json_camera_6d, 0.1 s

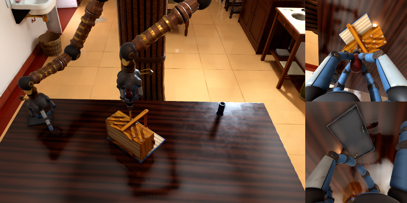R -679 91 1646, 12 69 72, 86 -43 27, 10, tips 0 -14 162, 146 0 157, 0 15 163, -146 0 158. L -121 -24 1357, -5 72 69, 87 37 -32, 28, tips 0 23 177, 22 0 177, 1 -24 178, -24 0 178. Base. Camera 1982, 2 -75 -66
{"right": {"position": [-0.679, 0.091, 1.646], "rotation": [-0.499, -0.583, 0.641, 0.859, -0.434, 0.273], "gripper": 0.010, "thumb": [0.000, -0.014, 0.162], "index": [0.146, 0.000, 0.157], "middle": [0.000, 0.015, 0.163], "ring": [-0.146, 0.000, 0.158]}, "left": {"position": [-0.121, -0.024, 1.357], "rotation": [0.483, -0.590, 0.647, 0.874, 0.366, -0.319], "gripper": 0.028, "thumb": [0.000, 0.023, 0.177], "index": [0.022, 0.000, 0.177], "middle": [0.001, -0.024, 0.178], "ring": [-0.024, 0.000, 0.178]}, "base": [0.000, 0.000, 0.000]}

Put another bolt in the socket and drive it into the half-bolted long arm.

{"right": {"position": [-0.679, 0.091, 1.646], "rotation": [-0.499, -0.583, 0.641, 0.859, -0.434, 0.273], "gripper": 0.009, "thumb": [0.000, -0.014, 0.162], "index": [0.147, 0.000, 0.157], "middle": [0.000, 0.015, 0.163], "ring": [-0.145, 0.000, 0.158]}, "left": {"position": [-0.121, -0.026, 1.355], "rotation": [0.483, -0.591, 0.647, 0.874, 0.366, -0.319], "gripper": 0.013, "thumb": [0.001, -0.005, 0.159], "index": [-0.014, 0.000, 0.152], "middle": [0.000, 0.018, 0.148], "ring": [0.015, 0.001, 0.151]}, "base": [0.000, 0.000, 0.000]}
